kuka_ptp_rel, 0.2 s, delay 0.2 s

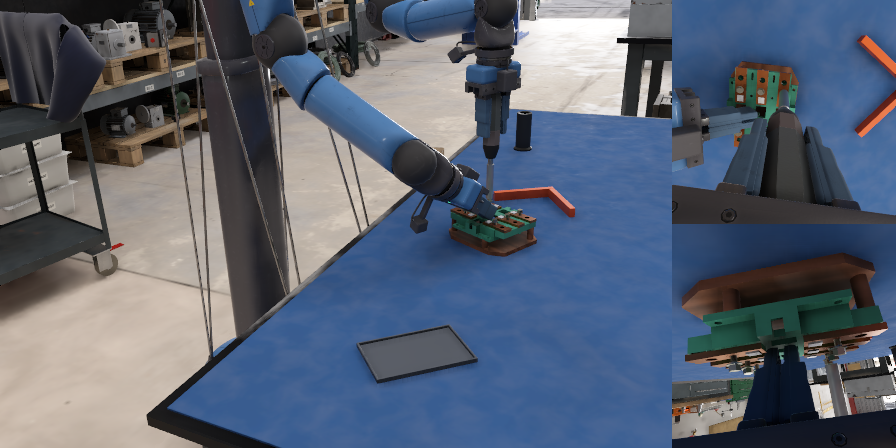R joints 1 6 54 64 -54 -103, 489 -63 64, 35 71 -61, -90 43 -1, 4. L joints -28 14 86 0 -100 -1, 471 6 204, 0 0 -100, 49 87 0, 31. Torso joints 843. Base. Camera 852 -1228 559, -47 79 -39, 87 49 -6

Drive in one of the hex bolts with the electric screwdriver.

R: PTP_REL {A1 0.00, A2 0.07, A3 -0.12, A4 0.01, A5 0.01, A6 -0.02}
R: GRIP(7.0)
L: PTP_REL {A1 0.08, A2 0.04, A3 -0.44, A4 0.01, A5 0.39, A6 -0.07}
L: GRIP(0.4)
